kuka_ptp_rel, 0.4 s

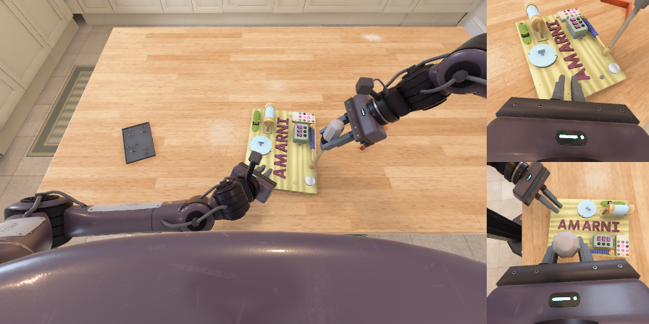R joints 97 75 -104 112 -59 26 42, 429 -214 175, 0 59 -81, 100 0 0, 34. L joints 31 34 -90 118 23 -55 -139, 395 -67 57, 64 -44 -63, -57 -82 -1, 12. Torso joints 706. Base. Head 0 62. Camera 117 -2 638, 47 0 -88, 0 -100 0

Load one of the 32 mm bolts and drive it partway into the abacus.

R: PTP_REL {A1 0.56, A2 -0.18, A3 0.63, A4 0.21, A5 -0.69, A6 0.33, A7 0.68}
R: GRIP(0.0)
L: PTP_REL {A1 -0.42, A2 -0.32, A3 -0.93, A4 -2.01, A5 0.20, A6 1.80, A7 0.14}
L: GRIP(14.8)
